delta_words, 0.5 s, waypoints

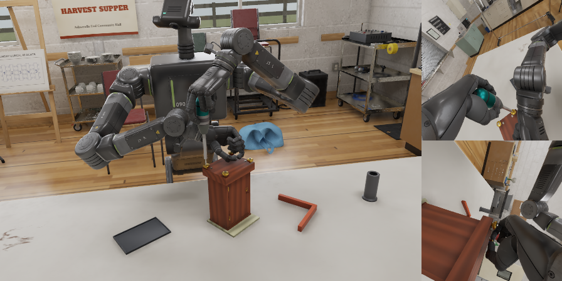R 63 452 890, 59 50 -64, 73 1 68, 0, tips 17 37 106, 18 57 108, 6 43 74, -10 40 66, -21 39 60. L -37 302 862, -5 100 -1, 79 4 61, 27, tips 15 -27 124, 23 -68 125, 7 -70 125, -10 -43 56, -21 -42 51. Base. Camera 654, -2 40 92, 100 5 0

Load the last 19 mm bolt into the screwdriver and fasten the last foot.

R tipaway 0t500501500i500500500m500499499r500500499l500500499 L right 1 up 2 away 2 close 15t501485496i499505499m500509497r500500500l500500500 B500500500
